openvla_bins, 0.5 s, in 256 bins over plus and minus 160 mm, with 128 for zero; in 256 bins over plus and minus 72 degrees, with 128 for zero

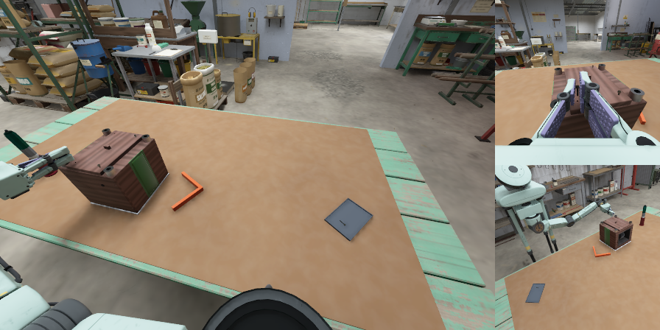R -528 -29 529, 41 -54 74, 91 30 -29, 6. Base. Head 14 43. Camera 580, 0 -73 -68

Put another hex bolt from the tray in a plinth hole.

128 133 135 128 128 128 9 128 128 128 128 128
